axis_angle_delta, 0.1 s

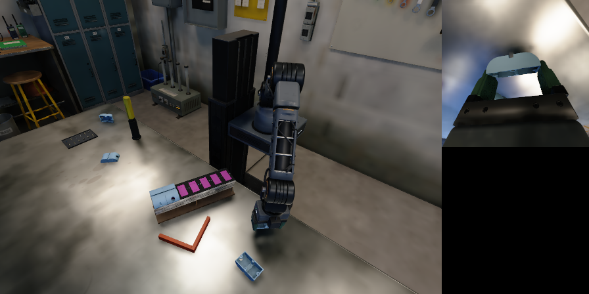R 325 -423 810, -9 7 -99, 69 72 -1, 76. Base. Camera 484 -862 1476, -50 60 -62, 76 65 2

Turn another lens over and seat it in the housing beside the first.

position: 0.1 0.0 -0.1; rotation: 0.40 0.49 0.78 9.0; gripper: 6.0
base: 0.0 0.0 0.0
